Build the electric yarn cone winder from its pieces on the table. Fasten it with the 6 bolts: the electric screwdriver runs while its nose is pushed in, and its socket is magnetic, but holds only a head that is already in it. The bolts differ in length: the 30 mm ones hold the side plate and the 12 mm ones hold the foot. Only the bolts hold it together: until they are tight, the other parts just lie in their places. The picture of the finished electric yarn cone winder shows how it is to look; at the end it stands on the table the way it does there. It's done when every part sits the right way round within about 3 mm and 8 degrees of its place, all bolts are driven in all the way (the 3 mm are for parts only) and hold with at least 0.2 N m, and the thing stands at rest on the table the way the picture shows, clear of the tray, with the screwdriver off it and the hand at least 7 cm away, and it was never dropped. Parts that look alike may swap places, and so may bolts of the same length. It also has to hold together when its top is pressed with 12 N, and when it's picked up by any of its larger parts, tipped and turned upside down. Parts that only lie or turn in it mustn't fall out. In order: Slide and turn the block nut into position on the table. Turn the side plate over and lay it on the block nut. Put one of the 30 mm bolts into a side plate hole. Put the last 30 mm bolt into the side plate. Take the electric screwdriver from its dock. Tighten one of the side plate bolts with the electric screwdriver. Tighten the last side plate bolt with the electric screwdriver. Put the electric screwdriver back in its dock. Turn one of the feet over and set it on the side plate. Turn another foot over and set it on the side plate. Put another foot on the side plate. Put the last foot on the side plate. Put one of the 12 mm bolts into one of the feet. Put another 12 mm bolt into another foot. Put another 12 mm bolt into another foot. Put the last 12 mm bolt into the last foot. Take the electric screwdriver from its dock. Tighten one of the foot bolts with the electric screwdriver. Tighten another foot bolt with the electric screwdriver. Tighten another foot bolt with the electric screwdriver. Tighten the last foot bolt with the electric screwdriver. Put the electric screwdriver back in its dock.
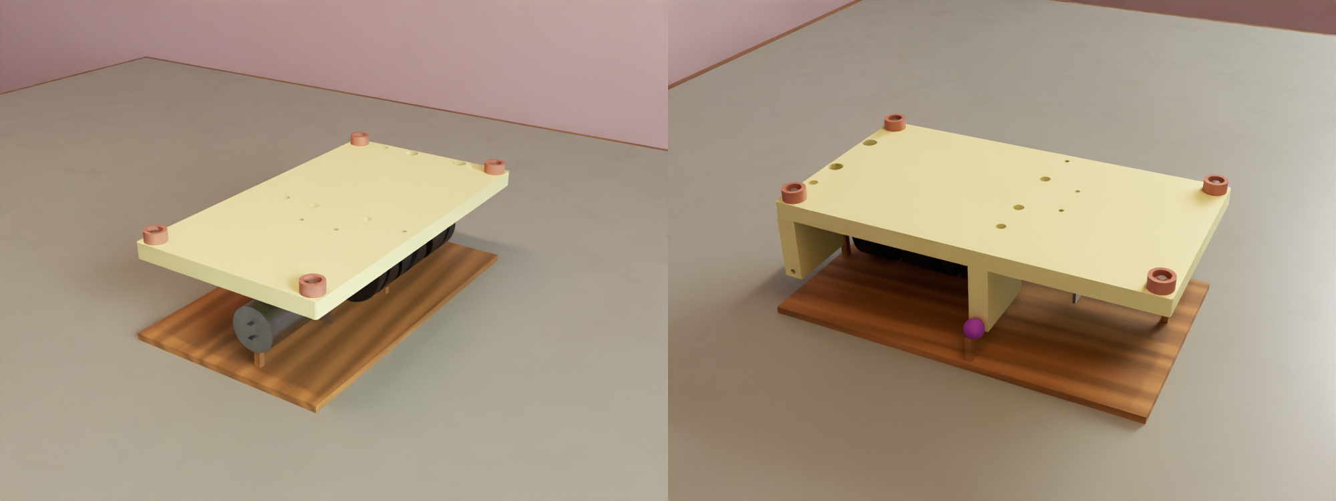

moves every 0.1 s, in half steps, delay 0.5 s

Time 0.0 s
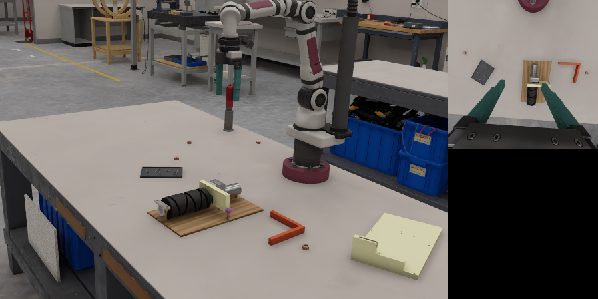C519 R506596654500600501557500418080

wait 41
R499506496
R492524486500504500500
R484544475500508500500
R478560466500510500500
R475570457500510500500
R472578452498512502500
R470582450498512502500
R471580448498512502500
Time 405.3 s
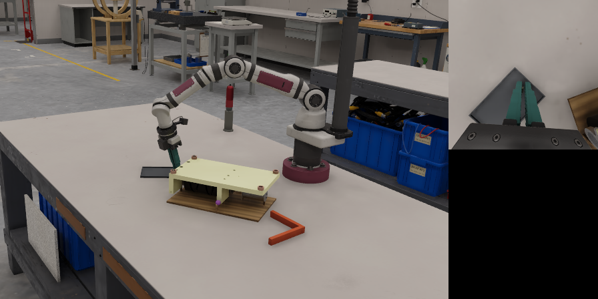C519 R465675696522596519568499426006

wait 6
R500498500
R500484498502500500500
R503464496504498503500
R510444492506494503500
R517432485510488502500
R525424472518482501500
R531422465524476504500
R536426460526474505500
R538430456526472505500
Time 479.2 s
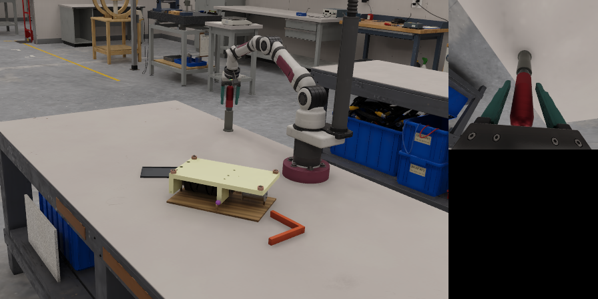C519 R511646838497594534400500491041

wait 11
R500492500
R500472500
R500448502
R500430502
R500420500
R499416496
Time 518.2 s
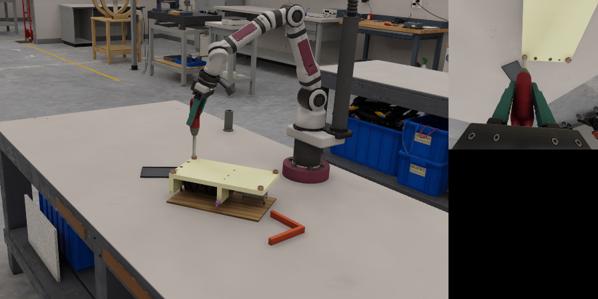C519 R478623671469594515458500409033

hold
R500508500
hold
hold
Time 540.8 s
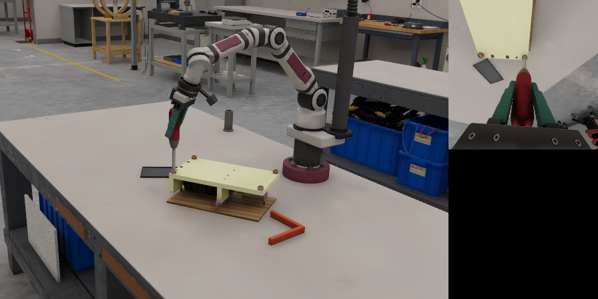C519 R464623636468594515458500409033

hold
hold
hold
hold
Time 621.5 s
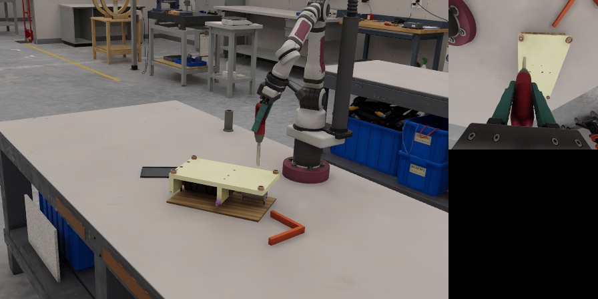C519 R524619647471594515455500411033

R415498568502504502500
R417498577502504502500
R422496584502504502500
R430496587502504502500
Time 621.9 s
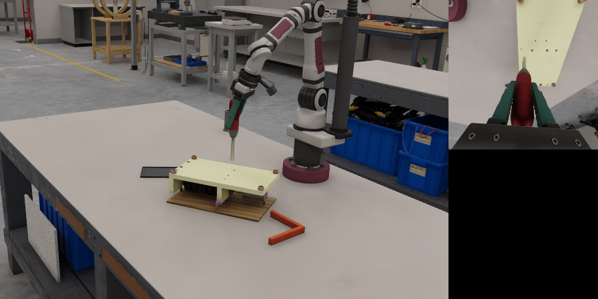C519 R505618657471594516453500412033

R433496590502504502500
R437496592502504502500
R444496596502504502500
R451498601502504502500
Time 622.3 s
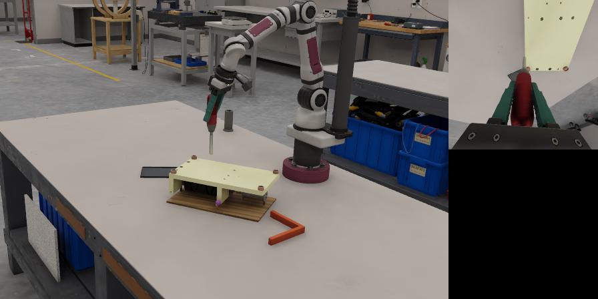C519 R488618673471594516450500413033

R459498604502504502500
R464498607
R470498610504504503500
R474498609
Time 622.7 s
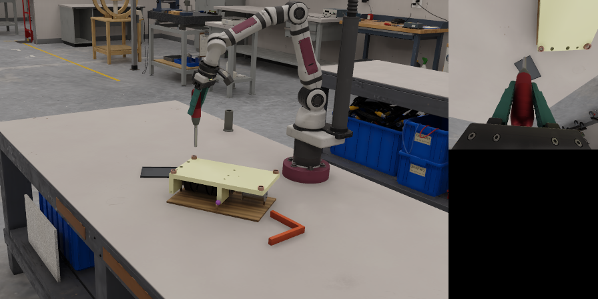C519 R475618691472594517448500415033

R481498608502504500500
R485498609502504500500
R490496612502504500500
R494496613502504500500
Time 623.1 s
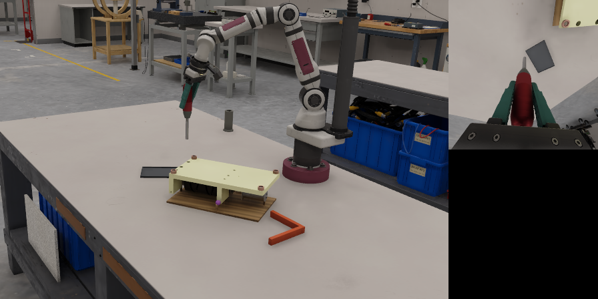C519 R468618713471594517446499416033

R502496612502504500500
R508496613504504503500
R512496612
R517498611502504500500
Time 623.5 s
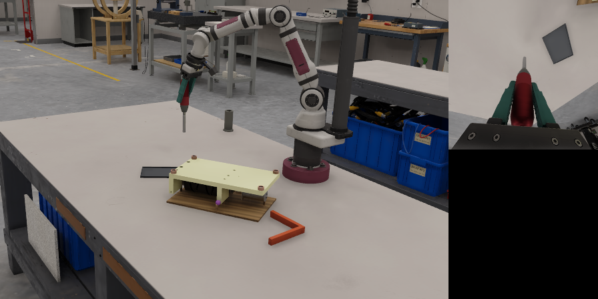C519 R465618735472594518444499417033

R523500610
R527500609502504500500
R534500606502504500500
R538498604502504500500
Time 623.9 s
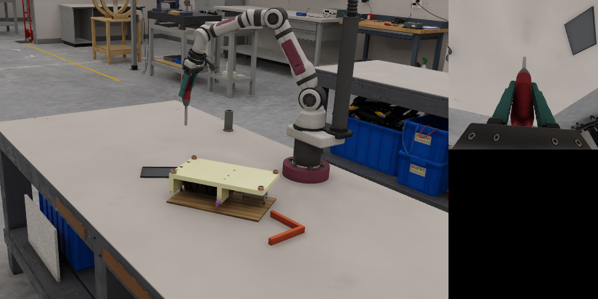C519 R466618758472594519443499418033

R544498605502504500500
R549498602
R552498595502504500500
R555496591
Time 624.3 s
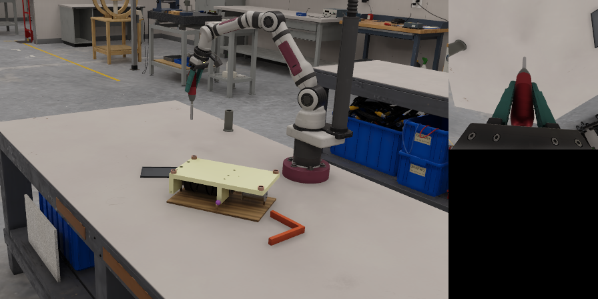C519 R473619783473594519441499420033

R557498591
R561500592502504498500
R565500591
R568498585502504500500
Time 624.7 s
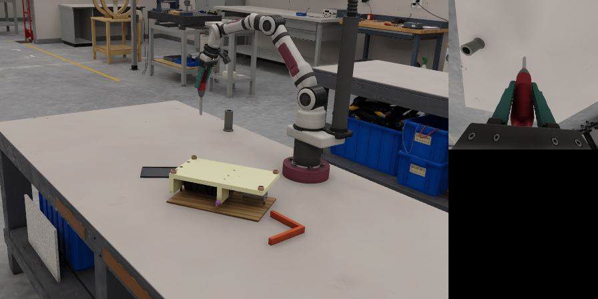C519 R482619800473594520439499421033

R569496577
R567496571
R556498561502502500500
R543500544
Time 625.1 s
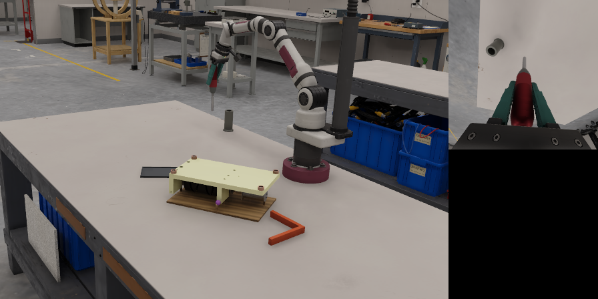C519 R494619819474594521438500422033

R522500522500502498500
hold
hold
hold
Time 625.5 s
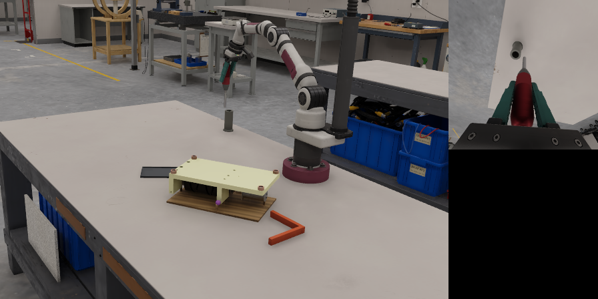C519 R507619833473594521437499423033

R500498500
R500500500
R500506502
R498514502
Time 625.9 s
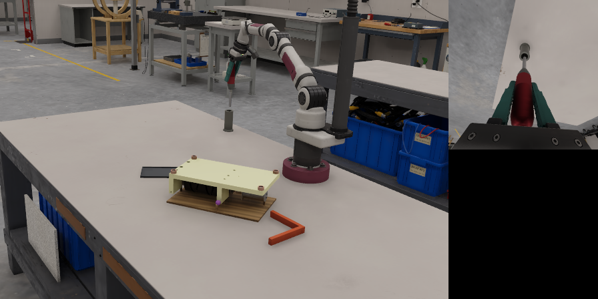C519 R510619836474594521436500423033

R497526504
R500538502
R502552500
R502562498
R500564498
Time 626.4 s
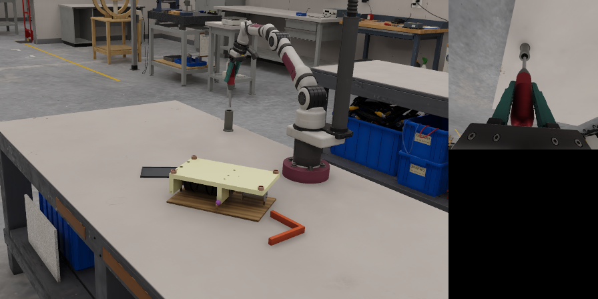C519 R510620837474594521436500423033

R500558500
R500544500
R500528502
R500512500
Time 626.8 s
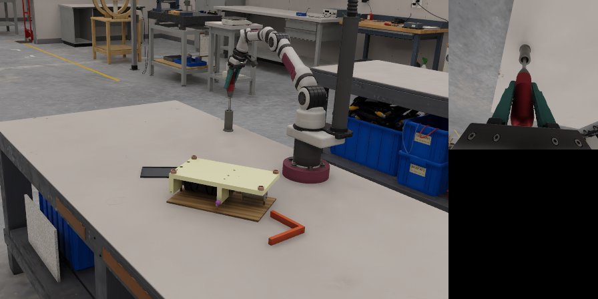C519 R510631837474594521436500423033

hold
hold
hold
hold
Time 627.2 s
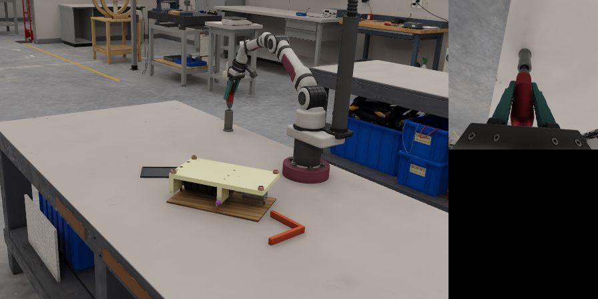C519 R510641837474594521436500423033

R500502500
R500506500
R498510500
R498512500
R498514500
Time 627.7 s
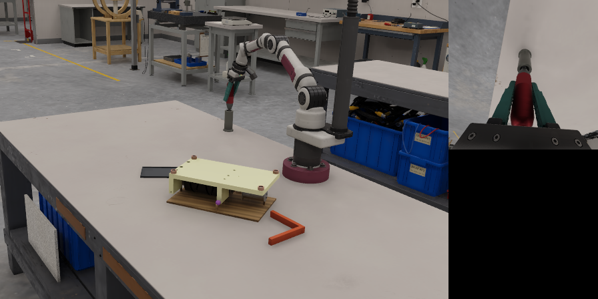C519 R510642837474594521436500423033

R500512500
R500508500
hold
hold
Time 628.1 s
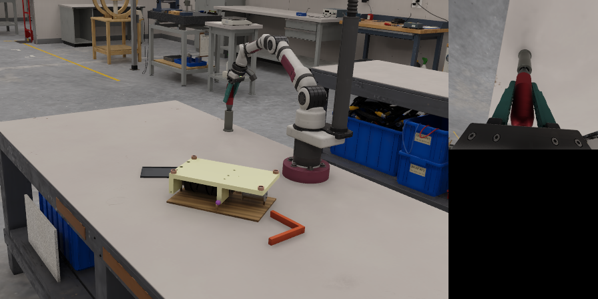C519 R510644837474594521436500423033

hold
hold
R500502502502500500523
hold
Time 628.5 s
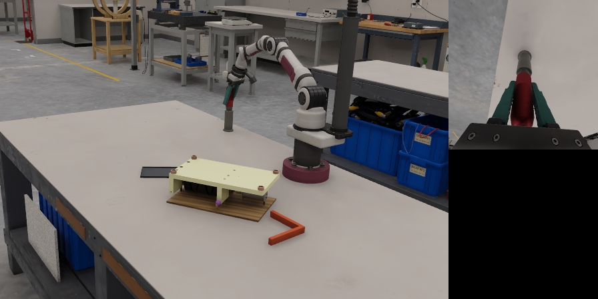C519 R510646837474594521436500423033

hold
hold
hold
hold
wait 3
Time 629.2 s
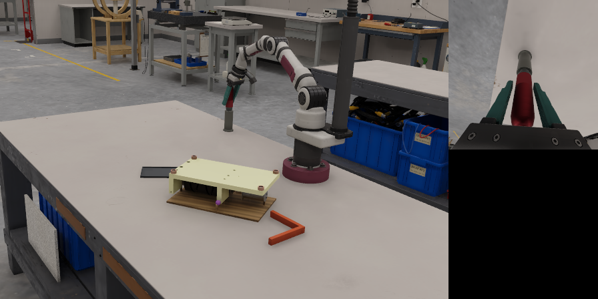C519 R509646837474594522436500423056

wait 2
R500498500
R500482498
R498458498
R498436498
R500422498
R500416500
R502418502
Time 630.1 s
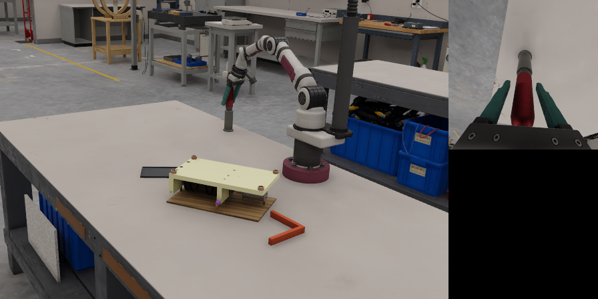C519 R510643837474594522436500423056

R500432502
R500450502
R498470500
R500488500
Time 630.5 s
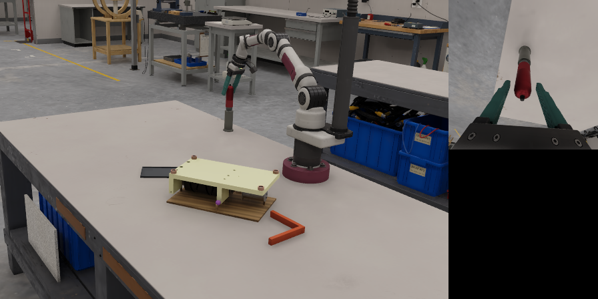C519 R509630837474594522436500423056

hold
hold
hold
hold
